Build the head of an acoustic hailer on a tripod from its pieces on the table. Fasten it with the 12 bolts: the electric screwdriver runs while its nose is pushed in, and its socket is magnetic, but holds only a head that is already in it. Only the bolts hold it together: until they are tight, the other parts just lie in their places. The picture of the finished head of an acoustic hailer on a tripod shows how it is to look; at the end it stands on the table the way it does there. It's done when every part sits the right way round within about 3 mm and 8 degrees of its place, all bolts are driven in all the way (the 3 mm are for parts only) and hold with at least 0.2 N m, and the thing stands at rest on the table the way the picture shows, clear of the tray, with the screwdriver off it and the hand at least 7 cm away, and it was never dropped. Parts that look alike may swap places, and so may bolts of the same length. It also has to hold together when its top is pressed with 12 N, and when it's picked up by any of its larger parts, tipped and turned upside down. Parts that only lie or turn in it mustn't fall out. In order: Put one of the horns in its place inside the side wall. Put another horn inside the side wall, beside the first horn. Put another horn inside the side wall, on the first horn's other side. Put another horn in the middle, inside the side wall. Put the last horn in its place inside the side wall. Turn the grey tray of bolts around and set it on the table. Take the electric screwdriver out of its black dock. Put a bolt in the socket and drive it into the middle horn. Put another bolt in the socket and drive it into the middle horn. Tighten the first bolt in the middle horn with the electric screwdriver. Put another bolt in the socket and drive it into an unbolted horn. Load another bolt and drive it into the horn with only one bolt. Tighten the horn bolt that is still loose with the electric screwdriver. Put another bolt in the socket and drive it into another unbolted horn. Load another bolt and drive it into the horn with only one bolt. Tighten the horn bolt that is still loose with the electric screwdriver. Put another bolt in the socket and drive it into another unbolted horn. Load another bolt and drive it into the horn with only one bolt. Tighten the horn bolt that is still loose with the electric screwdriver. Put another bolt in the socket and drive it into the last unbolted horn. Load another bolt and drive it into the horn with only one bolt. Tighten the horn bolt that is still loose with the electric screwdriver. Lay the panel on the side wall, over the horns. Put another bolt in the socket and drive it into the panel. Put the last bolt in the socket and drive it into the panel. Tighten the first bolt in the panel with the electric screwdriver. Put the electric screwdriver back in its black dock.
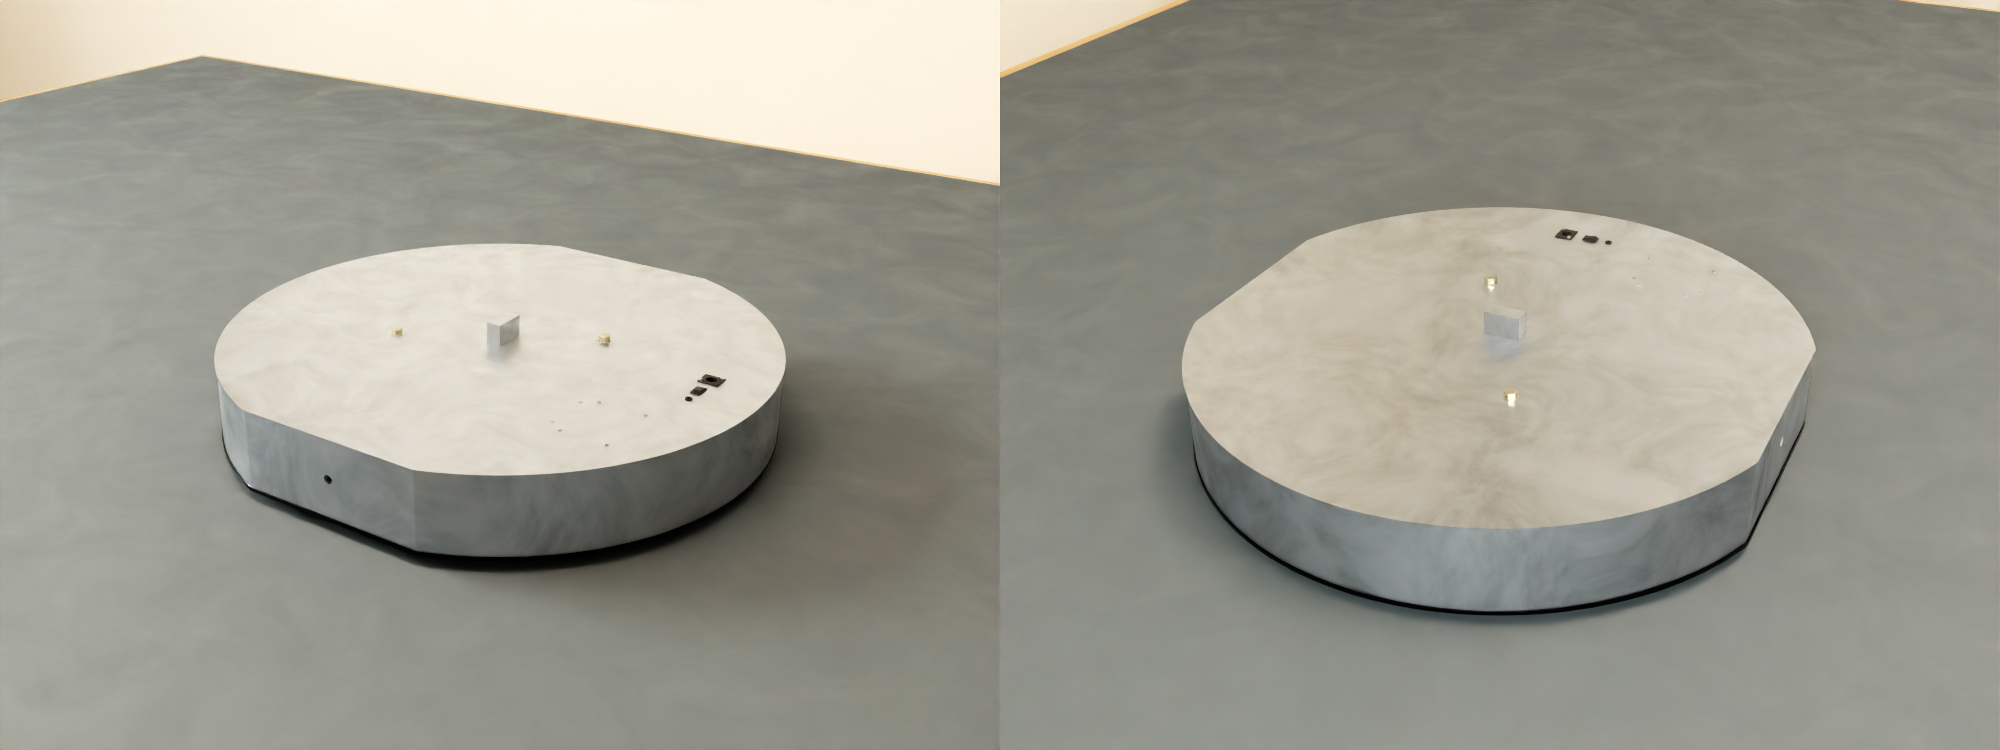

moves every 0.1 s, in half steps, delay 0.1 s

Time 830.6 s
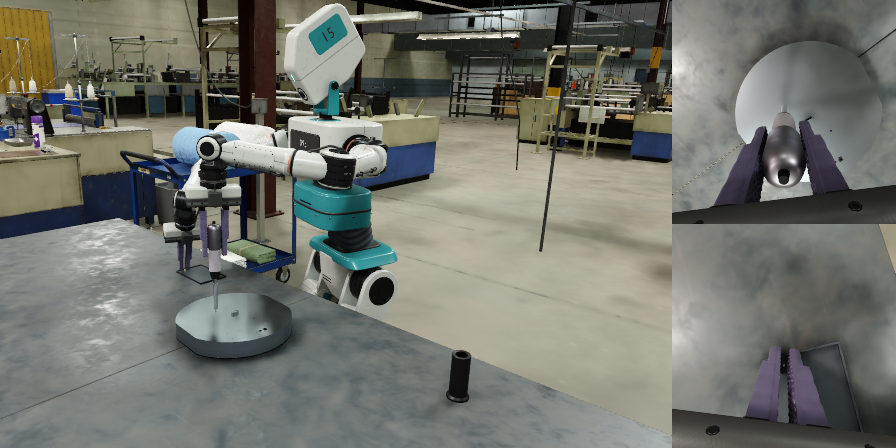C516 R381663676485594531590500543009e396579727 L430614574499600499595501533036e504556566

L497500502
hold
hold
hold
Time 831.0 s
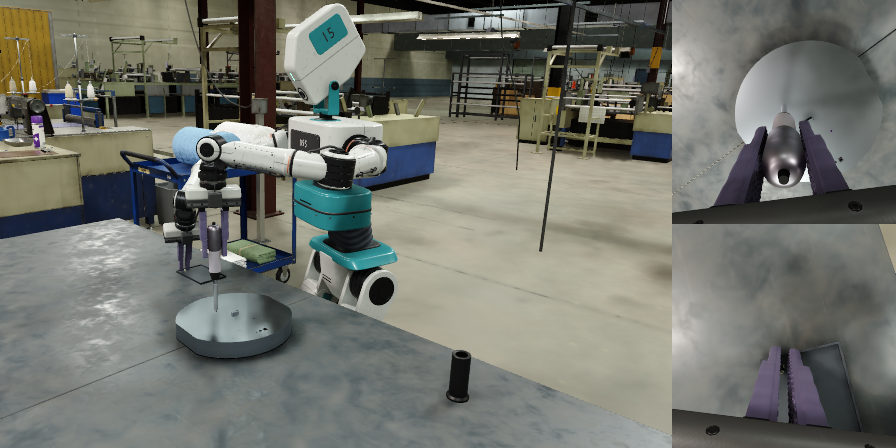C516 R381663676484594531590501543009e396579727 L429615574500600498595501533036e503557566

hold
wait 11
L498498501501500502500
L497498502
L497500502
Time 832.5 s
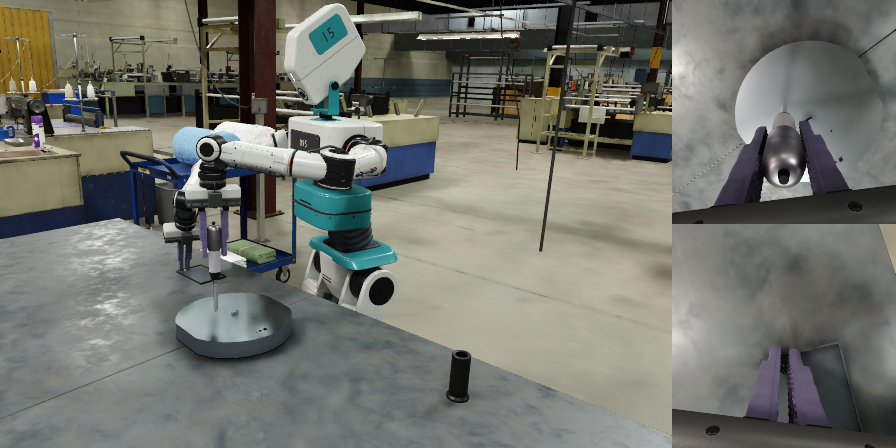C516 R381663676484594531590501543009e396579727 L429614574499600499595501533036e503557566

hold
L498502501
L498502501
L498502501
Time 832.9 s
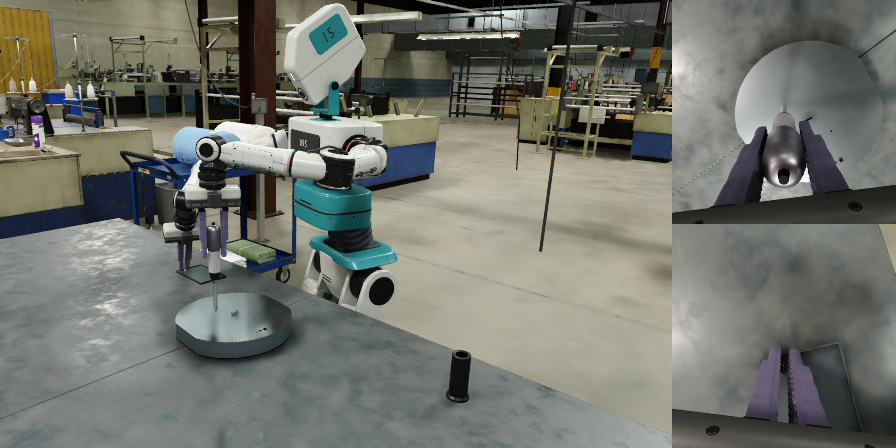C516 R381663676484594531590501543009e396579727 L429615574500600498595501533036e503557566

hold
hold
hold
hold
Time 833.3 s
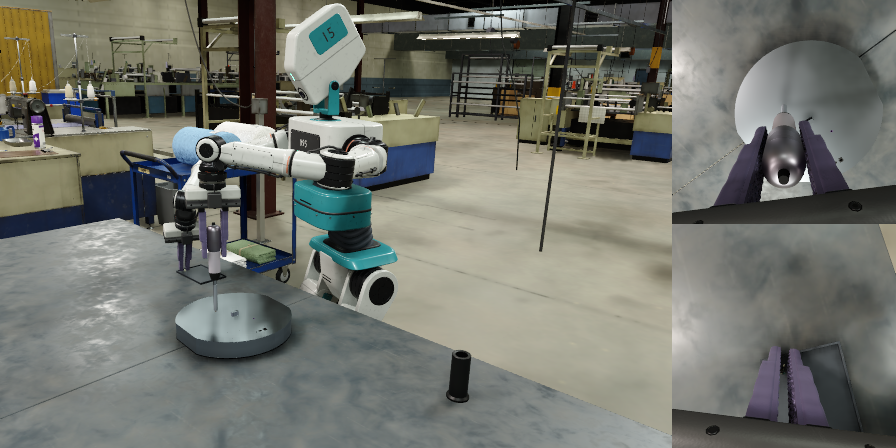C516 R381663676484594531590501543009e396579727 L429615574500600498595501533036e503557566

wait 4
L500500500
L503500498
L505500497
L507500496
L503500498
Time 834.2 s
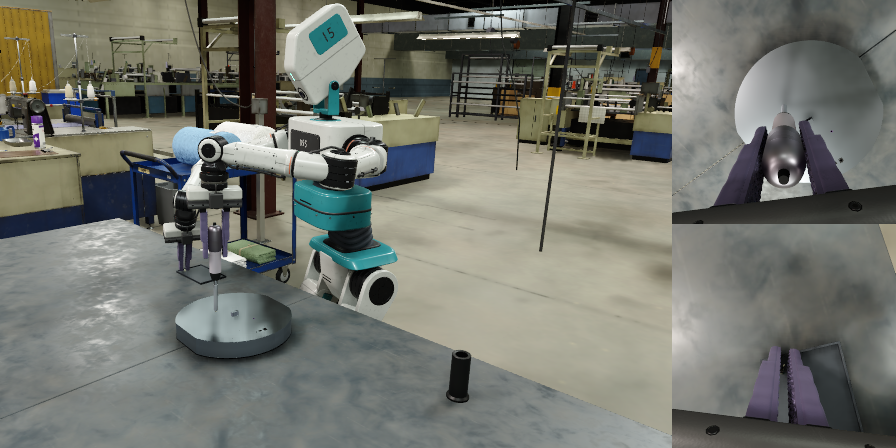C516 R381663676484594531590501543009e396579727 L430615574498600499595502532036e505557566

L496500500
hold
L497502502
hold
